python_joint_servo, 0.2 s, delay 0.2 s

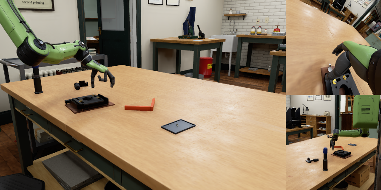R joints -10 39 104 -80 78, 401 -453 78, 5 -3 -100, 41 -91 5, 83, tips 15 -3 124, 23 94 126, 7 96 125, -10 40 66. Torso joints 768. Base. Camera -618 -1149 389, 87 40 -29, 41 -91 -1
arm.servo_j([-0.179, 0.682, 1.820, -1.390, 1.370])
arm.gripper.move(0.083)
arm.move_thumb(0.015, -0.003, 0.124)
arm.move_index(0.023, 0.094, 0.126)
arm.move_middle(0.007, 0.096, 0.125)
arm.move_ring(-0.010, 0.040, 0.066)
torso.move(0.768)
base.move(0.000, 0.000, 0.000)

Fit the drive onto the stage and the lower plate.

arm.servo_j([-0.199, 0.605, 1.823, -1.116, 1.364])
arm.gripper.move(0.054)
arm.move_thumb(0.015, 0.011, 0.124)
arm.move_index(0.023, 0.081, 0.126)
arm.move_middle(0.007, 0.081, 0.125)
base.move(0.000, 0.000, -0.001)
